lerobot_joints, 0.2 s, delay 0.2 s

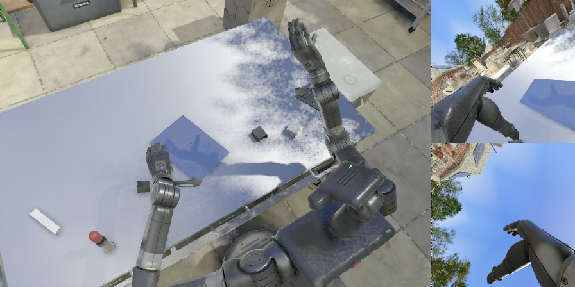R joints 55 27 -11 116 -2 -35 -43, 577 -280 574, 78 -51 37, 28 81 52, 96, tips 15 -12 123, 21 106 124, 4 106 125, -13 107 122, -28 104 102. L joints 45 71 -29 122 55 -53 32, 516 291 256, 41 -11 -91, -87 24 -42, 96, tips 15 12 123, 21 -106 124, 4 -106 125, -13 -107 122, -28 -104 102. Torso joints 253. Base. Camera 24 412 1244, 41 -28 -87, -50 -86 4
{"right_j1.pos": 54.6, "right_j2.pos": 27.1, "right_j3.pos": -10.7, "right_j4.pos": 115.8, "right_j5.pos": -1.5, "right_j6.pos": -34.9, "right_j7.pos": -42.7, "right_grip.pos": 100, "right_thumb_x.pos": 15.0, "right_thumb_y.pos": -12.0, "right_thumb_z.pos": 123.1, "right_index_x.pos": 21.1, "right_index_y.pos": 105.7, "right_index_z.pos": 124.2, "right_middle_x.pos": 4.0, "right_middle_y.pos": 106.2, "right_middle_z.pos": 125.3, "right_ring_x.pos": -12.5, "right_ring_y.pos": 106.7, "right_ring_z.pos": 121.6, "right_little_x.pos": -28.1, "right_little_y.pos": 104.4, "right_little_z.pos": 102.2, "left_j1.pos": 45.4, "left_j2.pos": 71.0, "left_j3.pos": -29.4, "left_j4.pos": 121.8, "left_j5.pos": 54.8, "left_j6.pos": -53.1, "left_j7.pos": 32.3, "left_grip.pos": 100, "left_thumb_x.pos": 15.0, "left_thumb_y.pos": 12.0, "left_thumb_z.pos": 123.1, "left_index_x.pos": 21.1, "left_index_y.pos": -105.7, "left_index_z.pos": 124.2, "left_middle_x.pos": 4.0, "left_middle_y.pos": -106.2, "left_middle_z.pos": 125.3, "left_ring_x.pos": -12.5, "left_ring_y.pos": -106.9, "left_ring_z.pos": 121.6, "left_little_x.pos": -28.1, "left_little_y.pos": -104.4, "left_little_z.pos": 102.2, "t1.pos": 253.4, "forward.pos": 0.0, "left.pos": 0.0, "turn_left.pos": 0.0}

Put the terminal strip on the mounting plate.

{"right_j1.pos": 48.3, "right_j2.pos": 28.7, "right_j3.pos": -5.4, "right_j4.pos": 118.0, "right_j5.pos": 13.3, "right_j6.pos": -47.9, "right_j7.pos": -32.5, "right_grip.pos": 100, "right_thumb_x.pos": 14.9, "right_thumb_y.pos": -11.9, "right_thumb_z.pos": 123.1, "right_index_x.pos": 21.1, "right_index_y.pos": 105.6, "right_index_z.pos": 124.2, "right_middle_x.pos": 3.9, "right_middle_y.pos": 106.2, "right_middle_z.pos": 125.3, "right_ring_x.pos": -12.6, "right_ring_y.pos": 106.7, "right_ring_z.pos": 121.6, "right_little_x.pos": -28.2, "right_little_y.pos": 104.3, "right_little_z.pos": 102.2, "left_j1.pos": 45.4, "left_j2.pos": 71.0, "left_j3.pos": -29.4, "left_j4.pos": 121.8, "left_j5.pos": 54.7, "left_j6.pos": -53.1, "left_j7.pos": 32.3, "left_grip.pos": 100, "left_thumb_x.pos": 15.0, "left_thumb_y.pos": 12.0, "left_thumb_z.pos": 123.1, "left_index_x.pos": 21.1, "left_index_y.pos": -105.7, "left_index_z.pos": 124.2, "left_middle_x.pos": 3.9, "left_middle_y.pos": -106.2, "left_middle_z.pos": 125.3, "left_ring_x.pos": -12.6, "left_ring_y.pos": -106.9, "left_ring_z.pos": 121.5, "left_little_x.pos": -28.1, "left_little_y.pos": -104.4, "left_little_z.pos": 102.2, "t1.pos": 253.4, "forward.pos": 0.0, "left.pos": 0.0, "turn_left.pos": 0.0}
